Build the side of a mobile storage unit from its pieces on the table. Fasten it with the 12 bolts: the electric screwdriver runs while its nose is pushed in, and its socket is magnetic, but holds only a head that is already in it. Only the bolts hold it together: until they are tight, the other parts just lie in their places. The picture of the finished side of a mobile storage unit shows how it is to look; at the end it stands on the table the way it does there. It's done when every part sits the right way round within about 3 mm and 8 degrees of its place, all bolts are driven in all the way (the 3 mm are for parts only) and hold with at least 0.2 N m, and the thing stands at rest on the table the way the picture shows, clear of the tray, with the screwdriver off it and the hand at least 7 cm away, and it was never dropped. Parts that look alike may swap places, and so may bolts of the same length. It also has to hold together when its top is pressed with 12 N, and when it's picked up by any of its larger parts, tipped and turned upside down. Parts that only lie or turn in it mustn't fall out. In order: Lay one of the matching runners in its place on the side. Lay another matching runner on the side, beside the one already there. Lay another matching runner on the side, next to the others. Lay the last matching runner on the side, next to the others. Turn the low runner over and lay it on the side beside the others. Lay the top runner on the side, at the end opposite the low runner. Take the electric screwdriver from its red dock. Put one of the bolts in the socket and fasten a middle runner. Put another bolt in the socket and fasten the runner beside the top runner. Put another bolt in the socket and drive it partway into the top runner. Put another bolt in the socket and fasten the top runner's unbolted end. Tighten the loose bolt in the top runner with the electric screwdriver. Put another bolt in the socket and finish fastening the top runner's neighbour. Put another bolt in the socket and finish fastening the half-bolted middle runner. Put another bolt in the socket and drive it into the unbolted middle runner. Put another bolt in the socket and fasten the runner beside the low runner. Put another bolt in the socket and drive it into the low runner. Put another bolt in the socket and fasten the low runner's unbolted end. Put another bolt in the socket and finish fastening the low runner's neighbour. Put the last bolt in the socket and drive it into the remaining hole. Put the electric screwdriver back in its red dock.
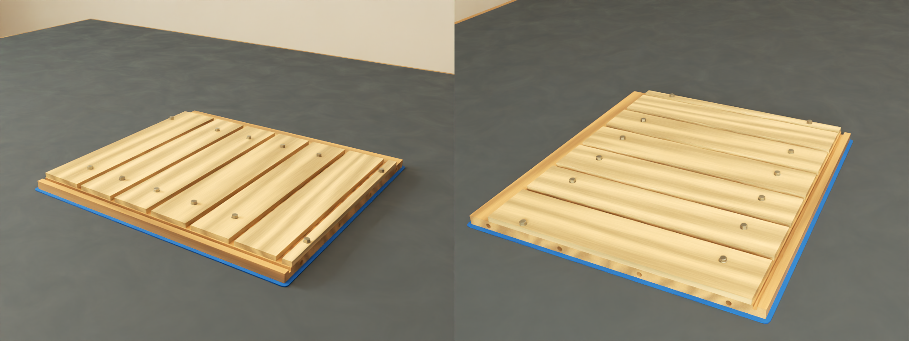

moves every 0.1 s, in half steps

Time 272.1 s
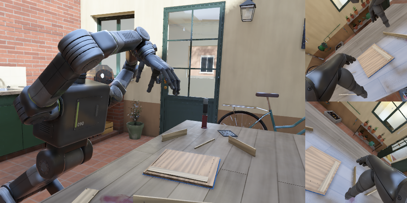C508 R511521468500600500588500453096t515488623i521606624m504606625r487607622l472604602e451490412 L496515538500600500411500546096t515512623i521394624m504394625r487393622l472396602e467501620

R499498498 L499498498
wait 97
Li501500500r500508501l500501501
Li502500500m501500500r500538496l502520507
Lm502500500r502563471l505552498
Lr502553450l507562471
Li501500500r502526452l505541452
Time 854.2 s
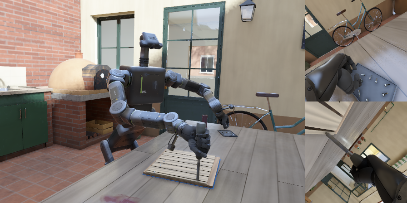C508 R547570441495510401598519497000t535563603i520536570m506535570r491530567l479529565e463556536 L640603651524597493447507416004t518467606i518439608m506456574r490460566l479461559e605538707

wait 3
R496500500m500508488
R497506499
R496510497
R496512497
hold
hold
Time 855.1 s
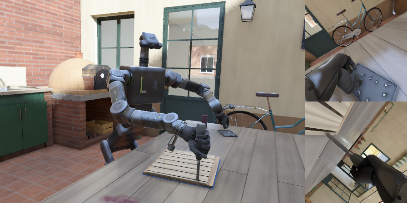C508 R547571441495511401598519497000t535563603i520536570m506535570r491530567l479529565e464555536 L639603651524597493447507416004t518467606i518439608m506456574r490460566l479461559e605538707

R497508499
R496510500m499508487
hold
hold
hold
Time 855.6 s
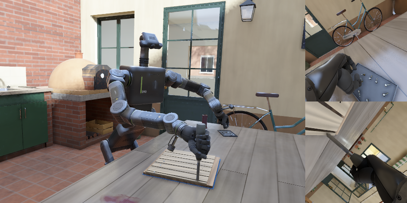C508 R547572441495511401598519497000t535563603i520536570m505535570r491530567l479529565e464555536 L639603651524597493447507416004t518467606i518439608m506456574r490460566l479461559e605538707

hold
hold
Rm500508488
hold
hold
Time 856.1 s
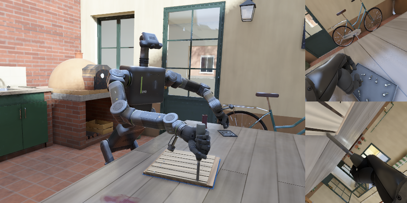C508 R547572441495511401598519497000t535563603i520536570m505535570r491530567l479529565e464555536 L639603651524597493447507416004t518467606i518439608m506456574r490460566l479461559e605538707

R497510499
hold
Rm501508488
Rl498512482
R496510500
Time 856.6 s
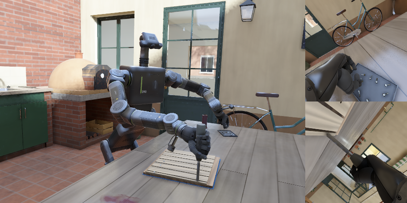C508 R547572441495511401598519497000t535563603i520536570m506535570r491530567l479529565e464555536 L639603651524597493447507416004t518467606i518439608m506456574r490460566l479461559e605538707

hold
hold
hold
hold
hold
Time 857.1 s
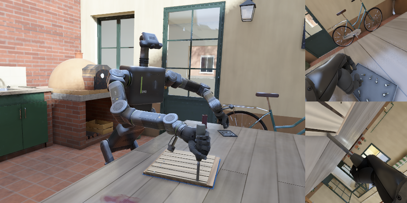C508 R547572441495511401598519497000t535563603i520536570m506535570r491530567l479529565e464555536 L639603651524597493447507416004t518467606i518439608m506456574r490460566l479461559e605538707

hold
Rm500508487
Rl499512482
R496510502
hold
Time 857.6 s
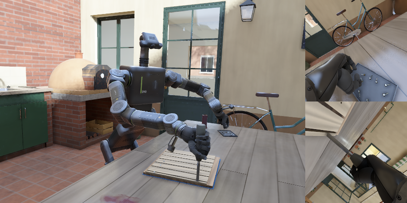C508 R547572441495511401598519497000t535563603i520536570m506535570r491530567l479529565e464556536 L639603651524597493447507416004t518467606i518439608m506456574r490460566l479461559e605538707

hold
Rr499512484
R497510499
hold
hold
